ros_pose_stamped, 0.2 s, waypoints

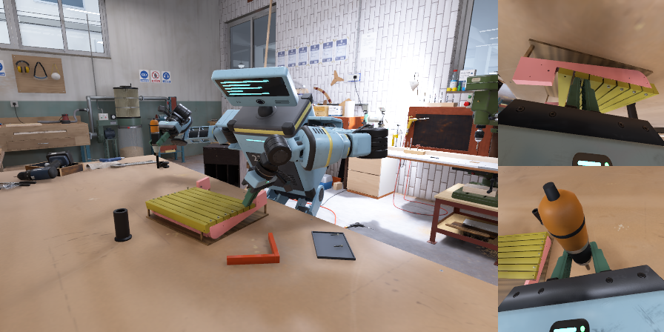R 514 -328 987, 81 10 -57, 12 -99 0, 35. L 552 197 843, 0 -51 -86, 100 -2 2, 6. Base. Camera 1240 719 1153, -78 -59 -22, -60 80 0
right_pose: {position: {x: 0.5136, y: -0.3283, z: 0.9873}, orientation: {x: -0.885, y: -0.053, z: -0.462, w: 0.030}}
right_gripper: {position: 0.0345}
left_pose: {position: {x: 0.5518, y: 0.1966, z: 0.8427}, orientation: {x: 0.690, y: 0.673, z: -0.185, w: 0.192}}
left_gripper: {position: 0.0059}
base: {forward: 0.0000, left: 0.0000, turn_left: 0.000}

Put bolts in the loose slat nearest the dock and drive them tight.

right_pose: {position: {x: 0.5132, y: -0.3280, z: 0.9883}, orientation: {x: -0.884, y: -0.053, z: -0.463, w: 0.030}}
right_gripper: {position: 0.0000}
left_pose: {position: {x: 0.5508, y: 0.1969, z: 0.8397}, orientation: {x: 0.690, y: 0.674, z: -0.184, w: 0.192}}
left_gripper: {position: 0.0002}
